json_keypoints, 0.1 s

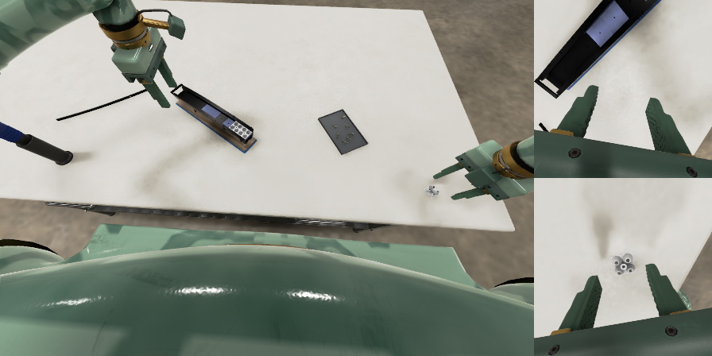R 345 -453 53, 0 0 -100, -87 -49 0, 52. L 504 271 152, 0 0 -100, -100 0 0, 56. Base. Camera 166 4 484, 36 2 -93, 7 -100 0
{"right": {"points": [344.6, -453.6, 172.6, 375.8, -435.3, 52.7, 313.3, -470.8, 52.6]}, "left": {"points": [504.3, 271.0, 272.1, 466.4, 270.9, 152.1, 542.0, 270.8, 152.1]}, "base": [0.0, 0.0, 0.000]}

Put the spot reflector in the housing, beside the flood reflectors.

{"right": {"points": [344.9, -452.4, 160.4, 371.6, -436.6, 40.4, 317.8, -467.2, 40.4]}, "left": {"points": [504.1, 271.1, 272.3, 466.3, 271.0, 152.3, 541.9, 270.9, 152.3]}}
